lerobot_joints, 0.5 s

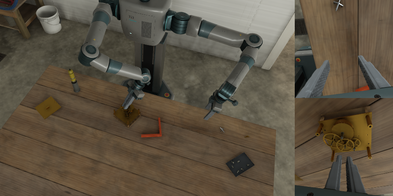R joints 91 -6 -115 104 -113 95 -26, 532 44 123, 44 -34 -83, 65 76 2, 12. L joints 101 91 -113 108 97 -74 -70, 430 548 161, 2 -20 -98, 100 8 0, 70. Torso joints 735. Base. Camera 1310 424 1468, -54 -16 -82, -32 95 2
{"right_j1.pos": 90.7, "right_j2.pos": -5.6, "right_j3.pos": -115.0, "right_j4.pos": 104.0, "right_j5.pos": -112.7, "right_j6.pos": 95.1, "right_j7.pos": -25.6, "right_grip.pos": 9, "left_j1.pos": 101.0, "left_j2.pos": 90.6, "left_j3.pos": -112.6, "left_j4.pos": 108.4, "left_j5.pos": 96.9, "left_j6.pos": -74.5, "left_j7.pos": -70.0, "left_grip.pos": 55, "t1.pos": 735.5, "forward.pos": 0.0, "left.pos": 0.0, "turn_left.pos": 0.0}

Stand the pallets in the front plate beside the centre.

{"right_j1.pos": 90.7, "right_j2.pos": -5.6, "right_j3.pos": -115.0, "right_j4.pos": 103.9, "right_j5.pos": -112.6, "right_j6.pos": 95.1, "right_j7.pos": -25.7, "right_grip.pos": 9, "left_j1.pos": 93.4, "left_j2.pos": 89.7, "left_j3.pos": -115.5, "left_j4.pos": 84.8, "left_j5.pos": 109.7, "left_j6.pos": -68.2, "left_j7.pos": -95.1, "left_grip.pos": 55, "t1.pos": 735.5, "forward.pos": 0.0, "left.pos": 0.0, "turn_left.pos": 0.0}
